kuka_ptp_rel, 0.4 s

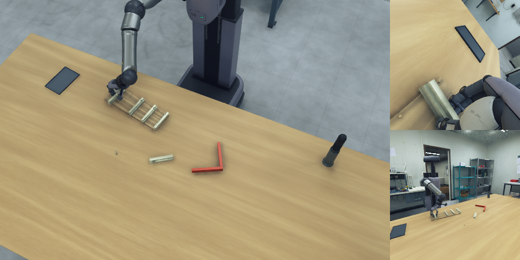R joints 103 10 34 57 -76 -79 131, 597 -194 20, 0 0 -100, -4 -100 0, 11, tips 13 24 105, 18 48 105, 4 47 105, -11 43 103. Torso joints 684. Base. Camera 1449 678 1552, -47 -25 -85, -46 89 -1

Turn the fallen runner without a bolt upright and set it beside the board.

PTP_REL {A1 1.87, A2 0.52, A3 0.01, A4 1.59, A5 0.20, A6 -0.40, A7 -0.48}
GRIP(0.0)
